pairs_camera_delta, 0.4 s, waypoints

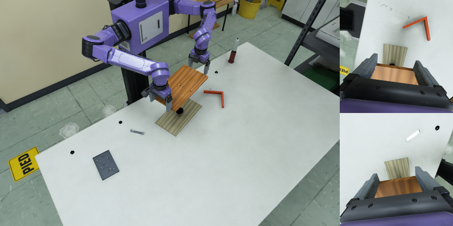R -48 -47 1075, -3 62 78, -79 -50 37, 94. L 163 -256 1235, 1 59 80, 79 49 -37, 94. Base. Camera 1088, 0 -61 -79

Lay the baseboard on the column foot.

R: position x=+11 y=-8 z=+3 rotation rx=+1.0 ry=+0.3 rz=-1.3 | L: position x=-2 y=-2 z=-1 rotation rx=-1.0 ry=-1.1 rz=-0.7 | base forward=+0 left=+0 turn_left=+0.0
